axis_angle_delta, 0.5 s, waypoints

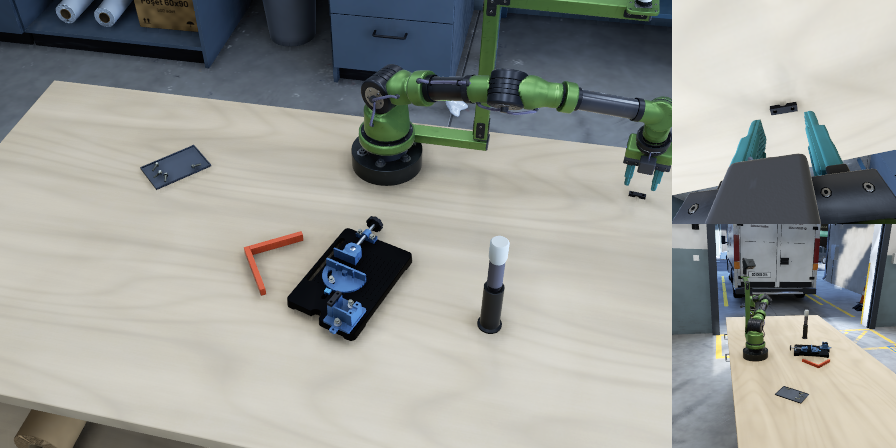R 13 579 57, -20 3 -98, -12 -99 0, 45. Camera 1487 334 1287, -68 -22 -70, -26 97 -5

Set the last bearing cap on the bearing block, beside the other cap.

position: -0.7 0.1 -4.2
